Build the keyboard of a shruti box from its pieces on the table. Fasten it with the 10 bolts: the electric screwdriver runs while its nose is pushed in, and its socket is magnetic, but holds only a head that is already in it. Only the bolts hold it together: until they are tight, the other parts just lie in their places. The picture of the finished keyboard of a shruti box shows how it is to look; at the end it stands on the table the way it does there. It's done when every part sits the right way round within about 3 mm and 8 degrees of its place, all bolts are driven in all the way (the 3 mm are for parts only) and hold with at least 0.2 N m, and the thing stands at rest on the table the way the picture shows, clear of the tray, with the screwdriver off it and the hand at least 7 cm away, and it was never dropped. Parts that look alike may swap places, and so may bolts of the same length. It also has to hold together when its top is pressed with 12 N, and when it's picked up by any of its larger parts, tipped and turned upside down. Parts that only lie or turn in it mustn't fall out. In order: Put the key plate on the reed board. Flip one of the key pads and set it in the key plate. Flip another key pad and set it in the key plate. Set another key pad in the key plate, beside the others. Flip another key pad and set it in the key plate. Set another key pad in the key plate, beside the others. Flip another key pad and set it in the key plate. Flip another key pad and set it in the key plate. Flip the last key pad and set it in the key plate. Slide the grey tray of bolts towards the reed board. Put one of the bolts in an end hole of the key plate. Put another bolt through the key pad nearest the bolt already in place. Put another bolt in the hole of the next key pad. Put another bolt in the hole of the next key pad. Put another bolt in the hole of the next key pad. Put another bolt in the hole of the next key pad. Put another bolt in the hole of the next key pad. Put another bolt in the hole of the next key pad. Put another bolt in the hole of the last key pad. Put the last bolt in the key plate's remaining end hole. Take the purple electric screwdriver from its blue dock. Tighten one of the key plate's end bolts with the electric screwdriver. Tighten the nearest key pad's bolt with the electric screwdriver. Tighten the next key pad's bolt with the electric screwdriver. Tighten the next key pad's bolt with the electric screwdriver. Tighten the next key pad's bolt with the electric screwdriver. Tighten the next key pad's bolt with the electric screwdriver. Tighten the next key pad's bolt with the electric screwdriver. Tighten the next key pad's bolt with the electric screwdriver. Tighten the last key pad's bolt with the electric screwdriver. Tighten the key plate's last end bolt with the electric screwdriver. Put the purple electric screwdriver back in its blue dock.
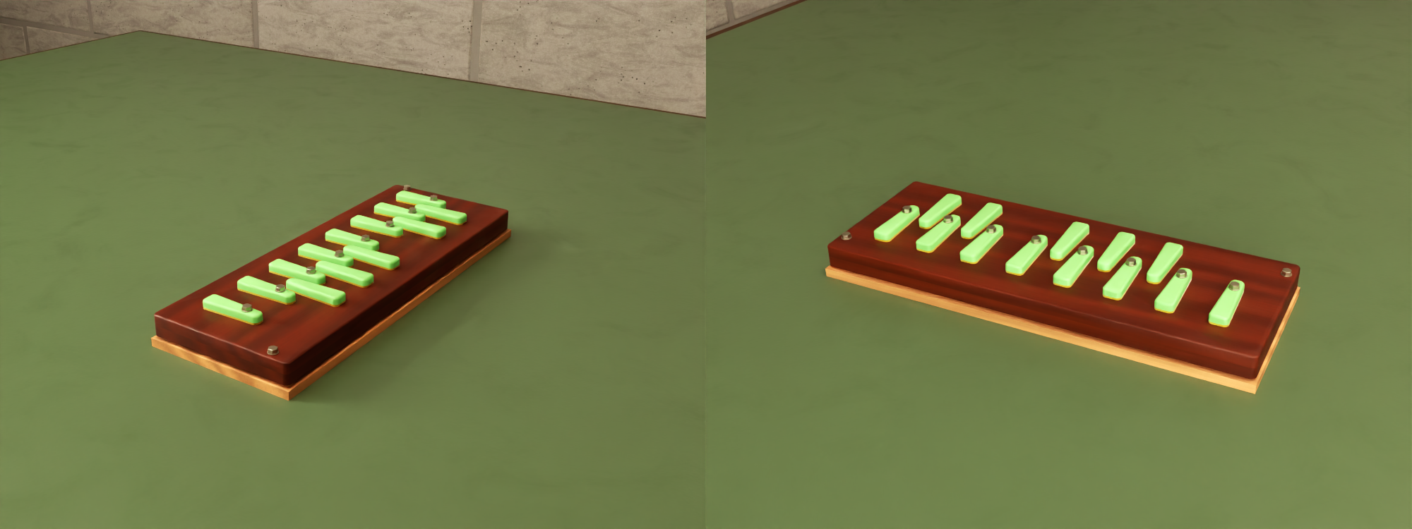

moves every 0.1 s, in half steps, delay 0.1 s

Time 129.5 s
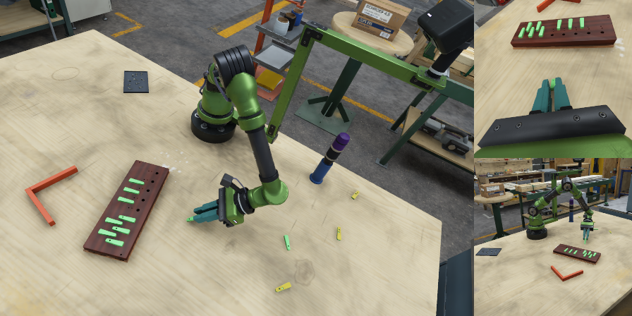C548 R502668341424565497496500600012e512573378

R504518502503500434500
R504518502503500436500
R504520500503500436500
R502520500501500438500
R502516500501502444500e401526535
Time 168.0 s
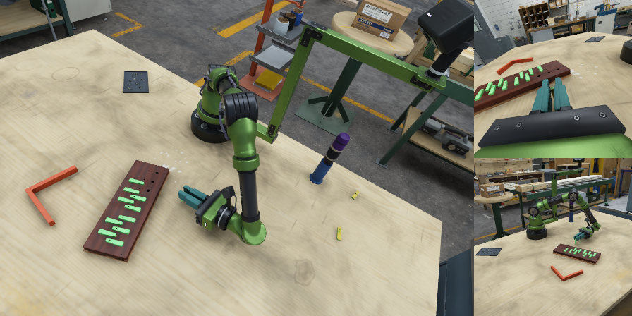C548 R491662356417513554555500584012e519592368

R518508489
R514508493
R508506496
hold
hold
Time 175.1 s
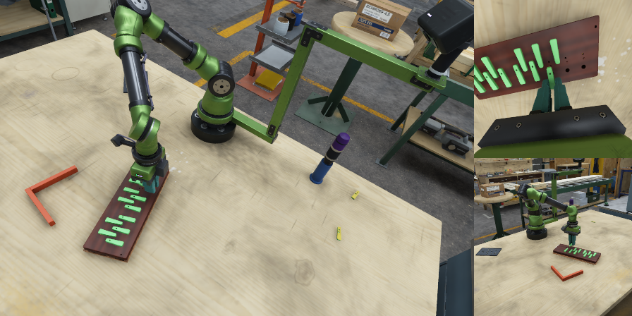C548 R467665359501600500522500597012e448574427

R494510500
hold
hold
R500500500
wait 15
R500502500
R502506500500500498500
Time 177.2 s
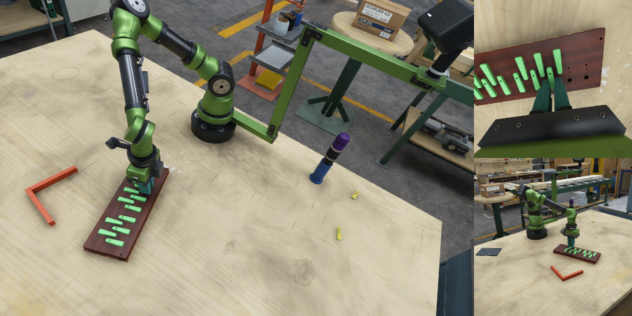C548 R465666359500600500521500598012e448575427

R502510500
R500508500
R500506500
hold
R502502502
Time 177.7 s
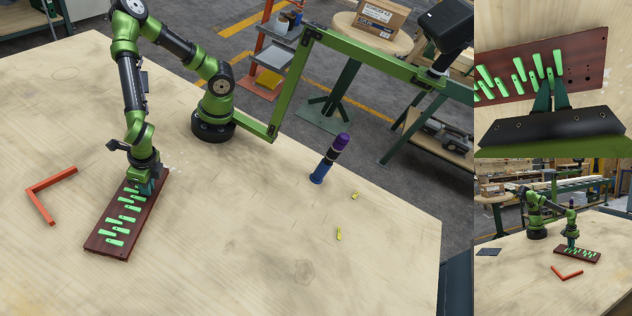C548 R466668359501600500521500598012e447576426

hold
R500502500
hold
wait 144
R500502500500500498507
hold
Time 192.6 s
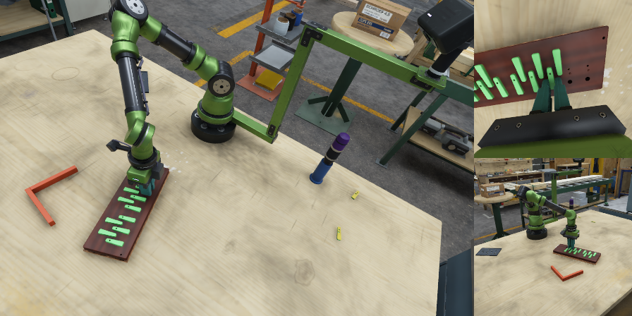C548 R466669359501600500521500598012e447576426

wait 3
R500500500
hold
R504494500
R514486497500496500511e502498498
R534480492500490502500
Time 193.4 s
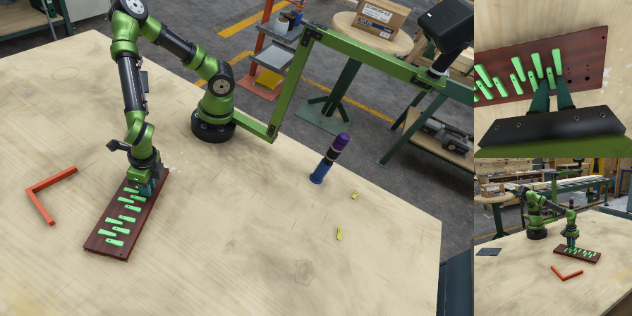C548 R466668359502600500521500598019e447576427

R558476489500482500500
R579476484500476500500
R591478480500472500500e520492455
R595482482500470500500
R595484484500470500500
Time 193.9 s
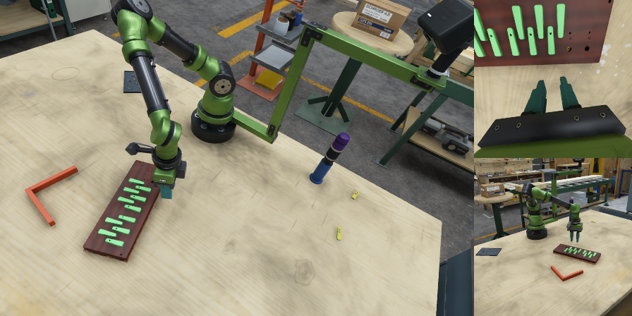C548 R486661355501600500500500600029e453573417

R597486483500470500500e527500443
R599488481500470500500
R601492481500470498500
R601498481500470498500
R601500481500470500500e547512432
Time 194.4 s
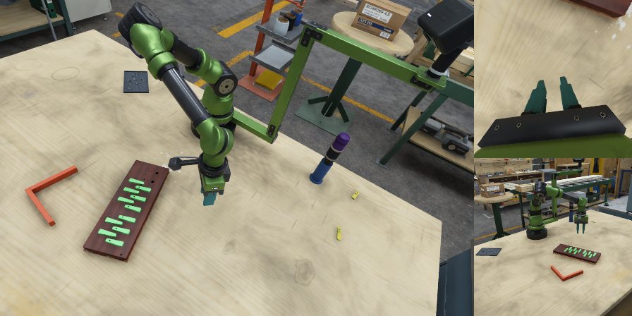C548 R514658350501600501471500596029e463573399

R601500483500470500500
R601500483500470500500
R599498481498470498500
R599498481498470498500e566520447
R599502479500470500500
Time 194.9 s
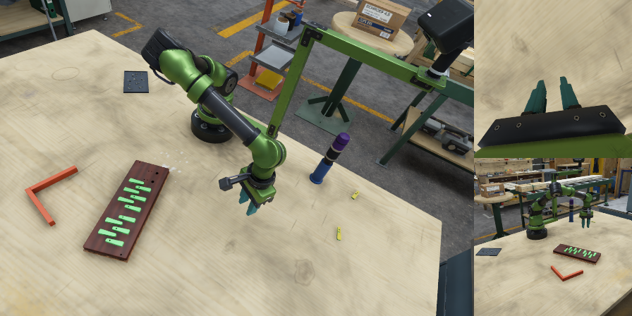C548 R542658345500600501445500583029e480577382

R601502479500470500500
R601500479498470498500
R601500479498470498500e580528464
R601502479500470500500
R601506479500470500500
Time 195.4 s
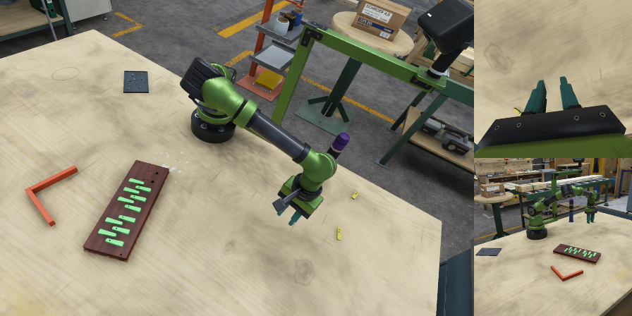C548 R567659340500600501425500566029e499582373

R599508479498470498500
R597512480498470498500
R597514480498470498500e596544496
R591516482498472500500
R579520482498474500500
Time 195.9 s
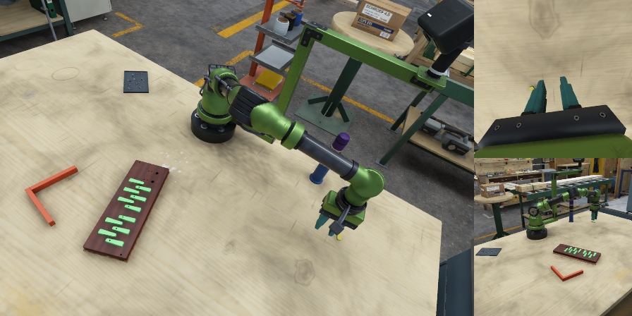C548 R595661335500600501409499542029e526591369

R559522485500482498500
R536520490500490498500
R518512495498494498500
R506506498
R500502500
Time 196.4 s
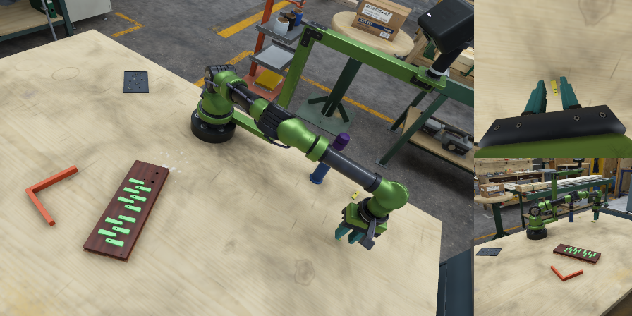C548 R609666332500600500404500527029e542600372

hold
hold
hold
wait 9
R500502500500500500496
R502502500
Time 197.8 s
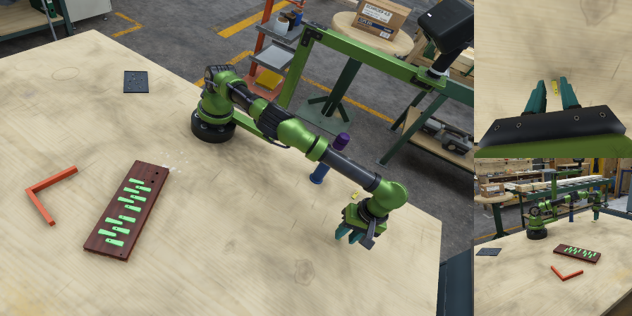C548 R609667332500600500404500527029e542600372

R500508500
R498516500
R498526498
R500532500
R502530500
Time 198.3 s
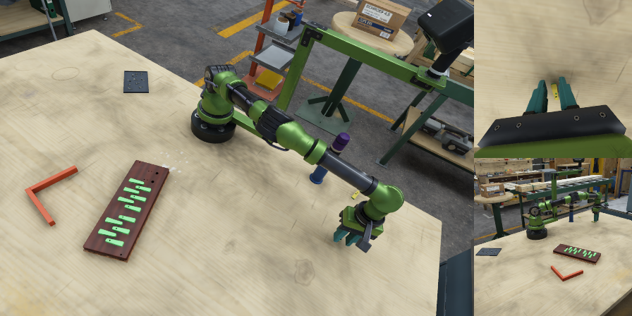C548 R609672332500600500404500527025e542603371

R502520500
R502512500500498500503
hold
R500504500500500500496
R500504500500500500496
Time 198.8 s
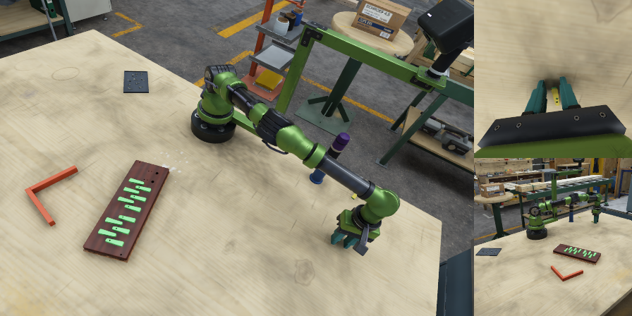C548 R609674332500600500403500526028e543604371

hold
hold
hold
R500504500500502500496
hold
R498504500500500500500
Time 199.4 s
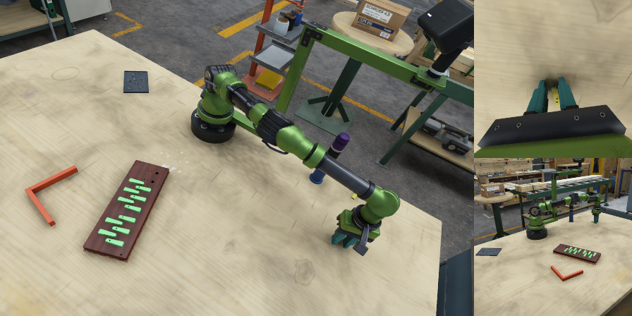C548 R609674332500600500404500527024e543604371

hold
hold
R500504500500500500496
hold
R500504500500500500496
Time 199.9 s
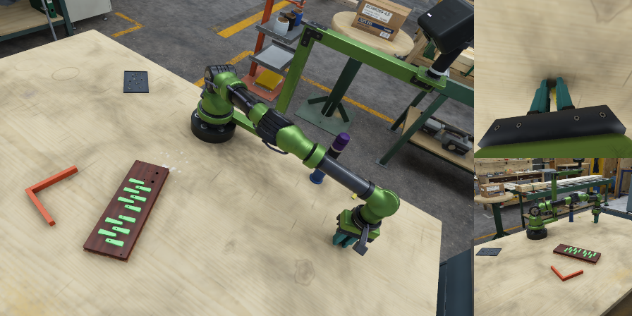C548 R609674332500600500404500527017e543604371

hold
R500504500500500500497
hold
R500504500500500500497
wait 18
R500500500
R494490500498502502500
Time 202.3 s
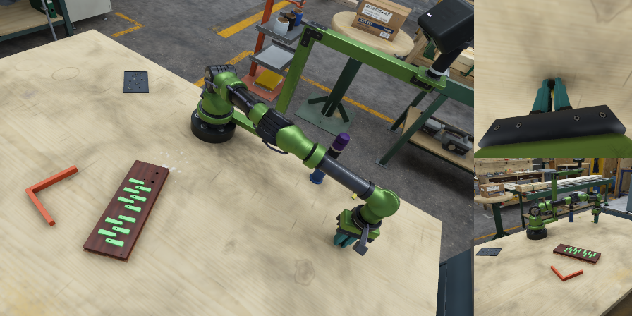C548 R609674332500600500404500527012e543604371

R480468501492506502500e472472495
R462448504486512505500
R444436505478520507500
R428434507472524511500
R416440510471528513500e443420521
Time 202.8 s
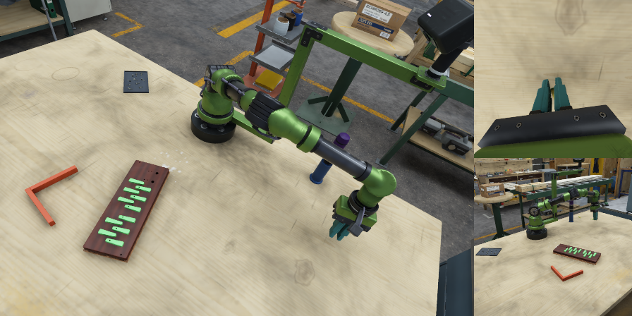C548 R599663333495599487407500538012e534593371

R406450512469530517500
R397460515469532521500
R391472517469534523500e470440537
R391484519467534528500
R391490521469534529500
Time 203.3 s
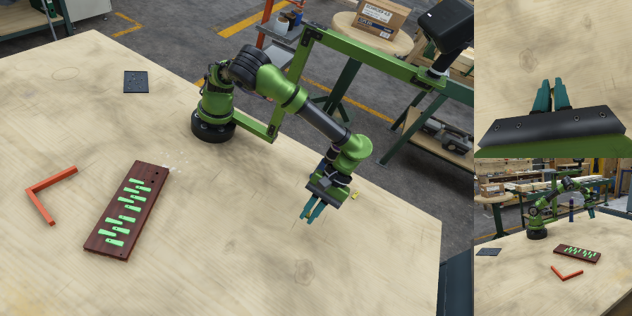C548 R572652337470588463422500563012e520573379

R391494523471536531500e505474526
R391494525472536533500
R391496525474536535500
R391498525478536537500e518500503
R391500527480536539500
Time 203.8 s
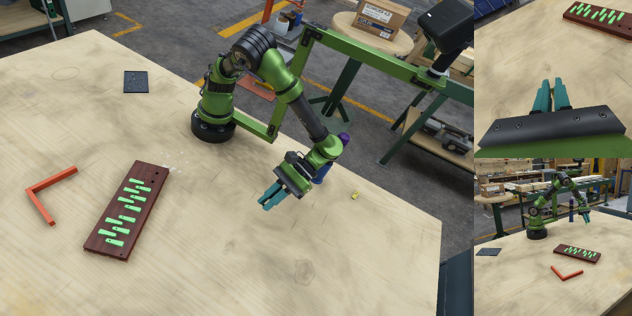C548 R541650344434562458447501585012e522565386

R393506529484536539500
R397514527486534539500
R403524524488532539500e518546465
R409532528490530537500
R423534528493526530500
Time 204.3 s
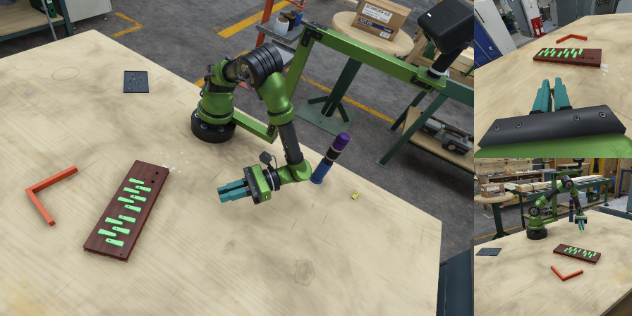C548 R513654351407528477476500597012e527572382

R451532518497518520500
R474530507498510510500
R490522502500504504500
R500514502
R508508502
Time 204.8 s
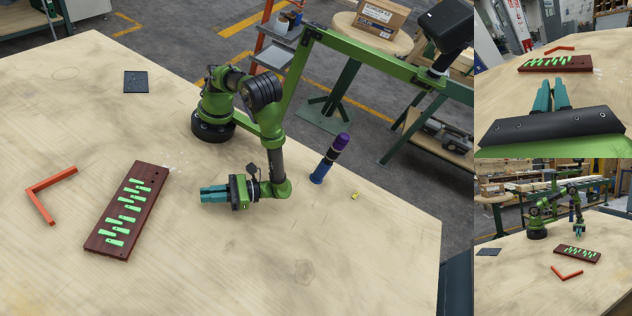C548 R503662354402514488488500599012e529583374

R514506501
R518504501
R520506501
R522510501
R520510501
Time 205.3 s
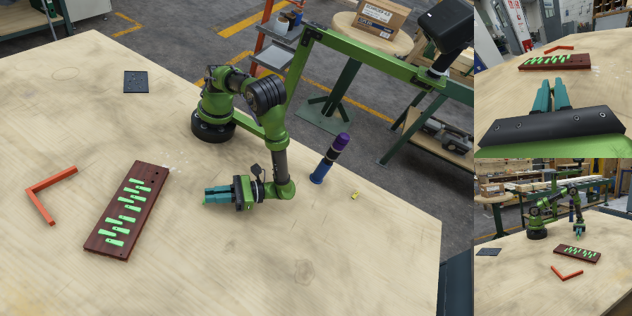C548 R507662355402513488488500599012e532584374

R512508499
hold
hold
hold
hold
hold
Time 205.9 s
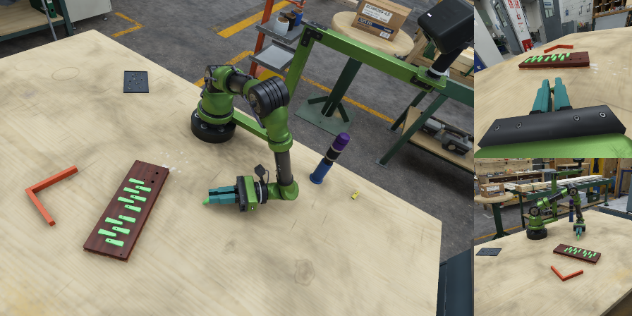C548 R509663355402514489488500599012e534585375

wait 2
R500504500500498494500
R502506500501498486500e470490495
R504510500505500468500
R504514498506500452500
R504516500507500442500
R504518502507500438500
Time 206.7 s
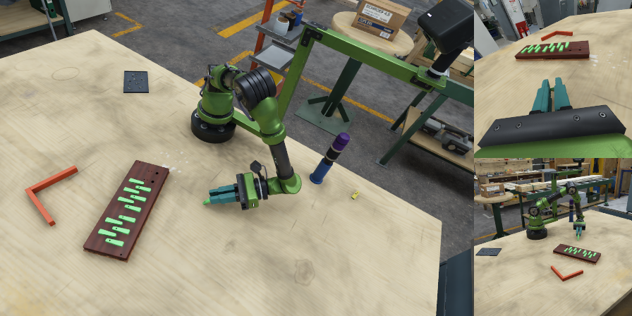C548 R510665355407535489488500599012e523580375

R502520500507500436500
R502520500509500436500e371474534
R502520500509500434500
R504520500507500436500
R504520502507500436500e374514550
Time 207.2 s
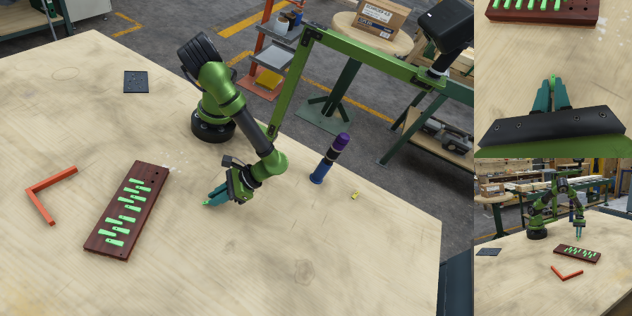C548 R512670355448585494488500599012e484571385

R502518502507500436500
R502516500507500442500
R502514500506500452500
R500508498503500470500
R500504498499500486514
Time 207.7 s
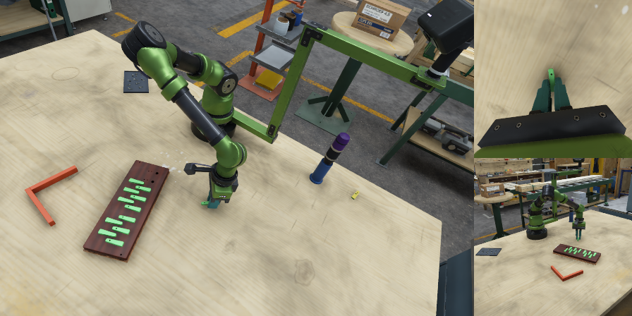C548 R513674356497600500488500599012e459580397

R500502498500500496505
hold
hold
R500500500500498500496
R502500500
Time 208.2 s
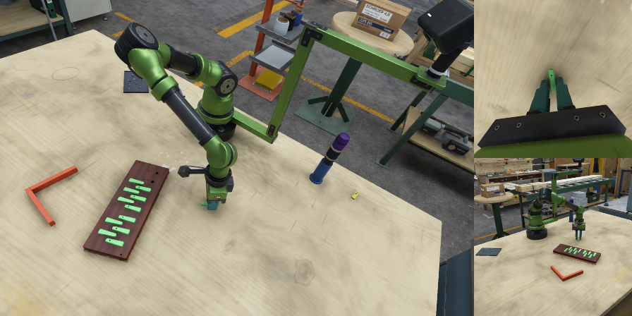C548 R512674355500600500488500599017e458580397

R502502500
R504502500
R504504500500500500496
R504504502
R504504502
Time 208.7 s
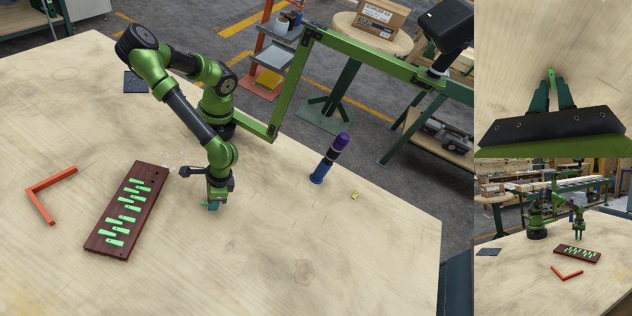C548 R513674355500600500488500599021e458580397

hold
hold
R502504500500500498496
hold
R502504500500500500497
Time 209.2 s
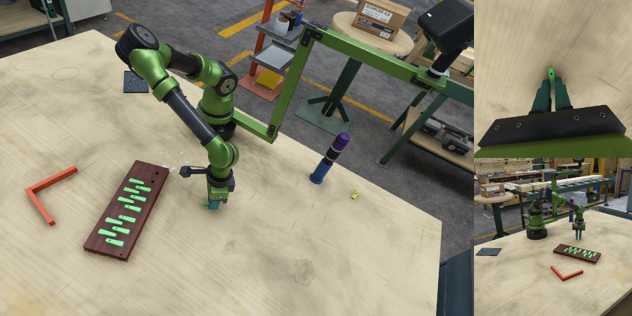C548 R513674355500600500488500599013e458580397

hold
R502504500500500500497
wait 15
R500498500
R494486500e492500510
R484470501500504500500
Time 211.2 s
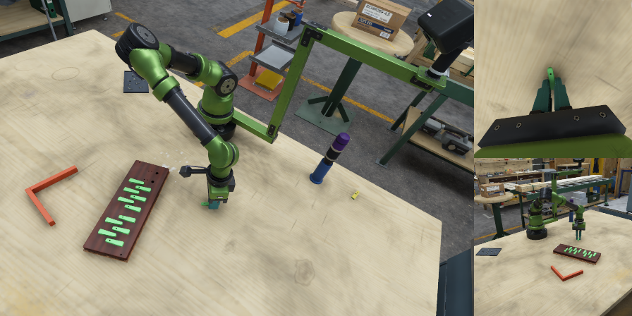C548 R513673356500600500488500599012e458580398

R468454501500508500500
R452446502500510500500
R432452505500514500500
R418464508500516500500e475486569
R409480514502518500500
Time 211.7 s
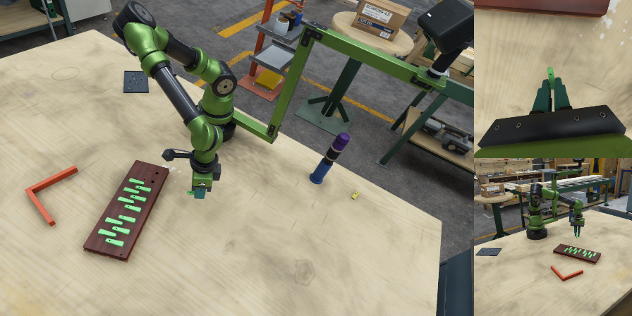C548 R498661357500600500499500600012e453574414

R405492520502520500500
R405502528500520500500
R409510534500518500500e481506565
R421518534500516500500
R439522527500512502500
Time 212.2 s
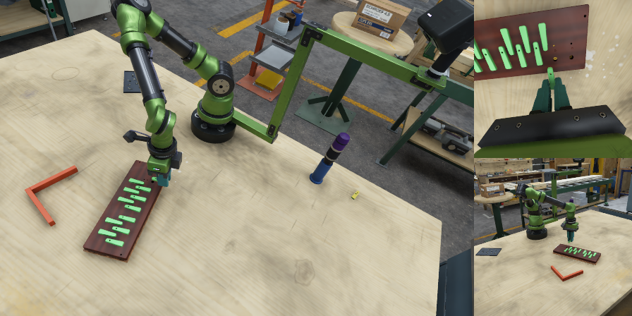C548 R475661364501600500515500599012e448573429

R461522518500508502500
R480518509
R492512502
hold
hold
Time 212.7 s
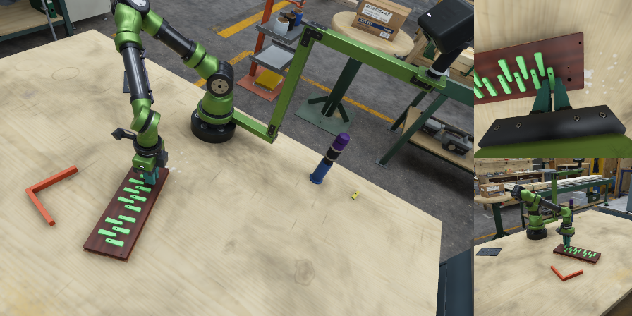C548 R467666367500600500520500598012e446575434

hold
hold
hold
hold
R500500502
hold
R500500500
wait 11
R500502500
R500504500
R502508500500498498500
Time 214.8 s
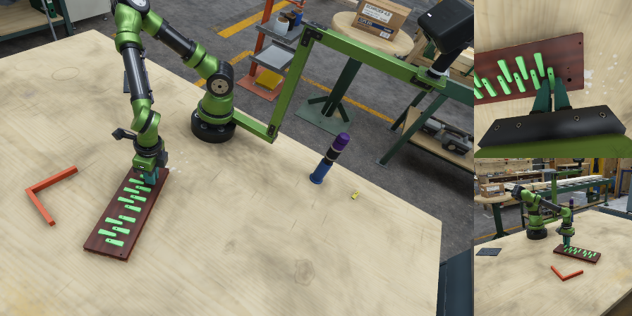C548 R467666367500600500520500598012e446575434

R502510500
R500508500500498500500
R500506500500498500500
R500504500
R500504500
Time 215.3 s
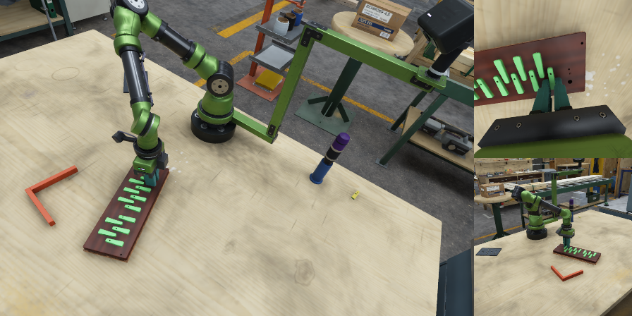C548 R467668367501600500518500598012e446577434

hold
hold
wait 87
R500502500500500500507
hold
hold
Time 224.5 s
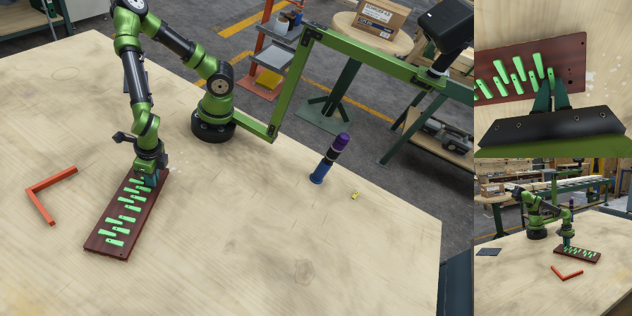C548 R467669367501600500519500598012e446576434

hold
hold
R498500500
R500496500e496506502
R508490496
R522484489500496498511
